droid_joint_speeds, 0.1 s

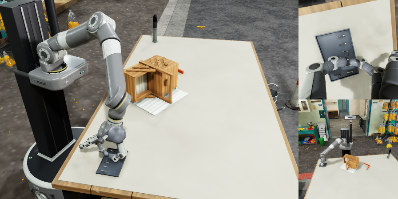R joints -7 58 -47 83 13 65 120, 617 -291 16, -12 -20 -97, -99 -1 13, 6, tips 0 -15 158, 30 123 159, 0 14 160, -30 124 157. Torso joints 656. Base. Camera 1168 -934 855, -40 73 -55, 88 48 0

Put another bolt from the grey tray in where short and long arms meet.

[0.01, 0.03, 0.02, 0.01, 0.03, -0.05, 0.00, 0.96, 0.000, 0.000, 0.000, 0.000, 0.000, 0.000, 0.000, 0.000, 0.000, 0.000, 0.000, 0.000, 0.000, 0.000, 0.000, 0.00]
